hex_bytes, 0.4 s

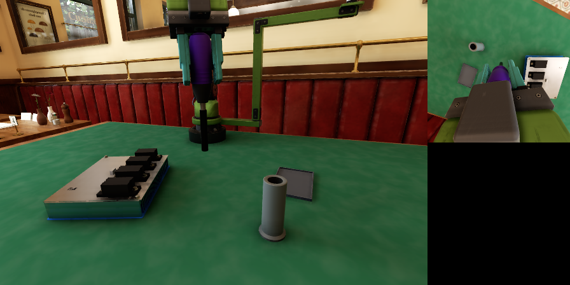R -19 3 367, 5 95 -31, -99 0 -16, 41. Camera 283, -1 31 95, 100 4 0

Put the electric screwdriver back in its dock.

A6347894D82C81176FFC9
